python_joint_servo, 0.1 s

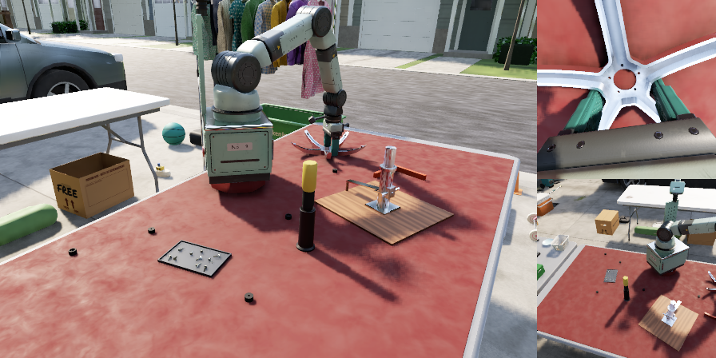R joints -31 62 1 95 -3 23 32, 425 237 15, 0 0 -100, -4 100 0, 70. Camera -134 -1239 548, 18 90 -40, 98 -19 1
arm.servo_j([-0.542, 1.074, 0.024, 1.665, -0.050, 0.401, 0.559])
arm.gripper.move(0.070)

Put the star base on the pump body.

arm.servo_j([-0.542, 1.074, 0.022, 1.665, -0.047, 0.401, 0.564])
arm.gripper.move(0.060)
